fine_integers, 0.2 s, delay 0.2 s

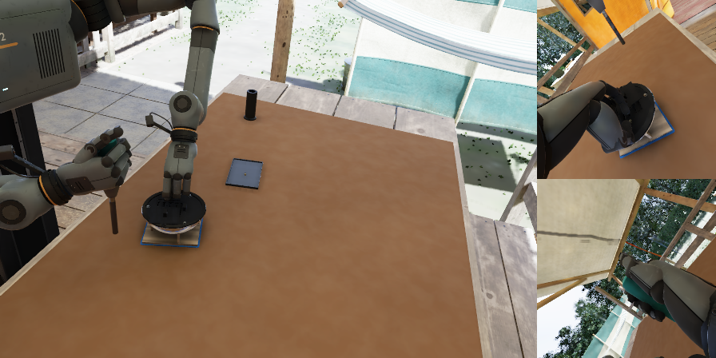R 517 -104 1084, -2 95 32, 98 -4 17, 0, tips 69 94 78, 24 36 85, 6 25 70, -12 22 63. L 480 63 833, 0 -8 -100, -56 83 -7, 3, tips 17 -32 107, 25 -60 109, 6 -44 75, -13 -40 67. Base. Camera 1046 -617 1478, -35 76 -55, 87 48 10
51685,-10450,108369,-8802,-10752,-14862,0,6867,9413,7815,2354,3576,8464,560,2534,7043,-1155,2213,6262,47972,6309,83254,9074,-29819,1199,328,1732,-3229,10722,2515,-6014,10868,560,-4399,7504,-1311,-4029,6653,0,0,0

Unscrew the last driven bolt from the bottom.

51670,-10406,108430,-8846,-10803,-14838,0,6610,9526,7882,2357,3442,7884,560,2639,6505,-1156,2432,5707,47910,6184,83372,4777,-30715,1128,347,1752,-3275,10722,2546,-5976,10896,560,-4401,7516,-1332,-4030,6629,0,0,0
